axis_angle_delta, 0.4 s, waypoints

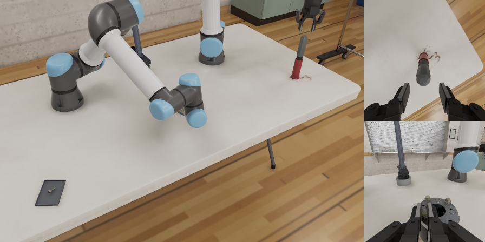R 420 -9 136, -92 36 -17, 36 93 1, 9. L 454 685 282, 1 0 -100, 61 80 0, 50. Camera 1531 -727 985, -66 43 -61, 54 84 1

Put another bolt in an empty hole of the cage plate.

right position: 0.0 0.0 0.0; rotation: 0.41 0.12 0.90 0.2; gripper: 2.4
left position: 0.0 0.0 0.1; rotation: -0.45 0.02 -0.89 0.4
